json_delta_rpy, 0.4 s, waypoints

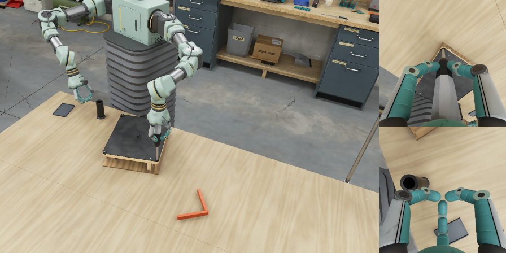R 471 34 120, 1 43 -90, 86 -47 -22, 10, tips 0 -13 133, 11 7 133, -11 6 133. L 511 584 222, 1 3 -100, 100 7 1, 21, tips 0 17 145, 11 -8 145, -21 -13 145. Base. Camera 1358 1321 1162, -65 -45 -61, -61 79 8

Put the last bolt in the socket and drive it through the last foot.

{"right": {"position": {"x": 1.4, "y": 1.1, "z": -1.0}, "rotation": {"roll": -0.2, "pitch": 0.1, "yaw": 0.0}, "thumb": {"thumb_x": 0.0, "thumb_y": 0.8, "thumb_z": -0.3}, "index": {"index_x": 0.1, "index_y": 0.2, "index_z": -0.1}, "middle": {"middle_x": -0.3, "middle_y": 0.6, "middle_z": 0.1}}, "left": {"position": {"x": -0.7, "y": -0.1, "z": -20.0}, "rotation": {"roll": -0.3, "pitch": 0.4, "yaw": -0.4}, "grip": 0.04, "thumb": {"thumb_x": 0.0, "thumb_y": -15.0, "thumb_z": -7.6}, "index": {"index_x": -22.0, "index_y": 14.0, "index_z": -15.2}, "middle": {"middle_x": 23.6, "middle_y": 14.2, "middle_z": -12.8}}, "base": {"forward": 0.0, "left": 0.1, "turn_left": 0.0}}
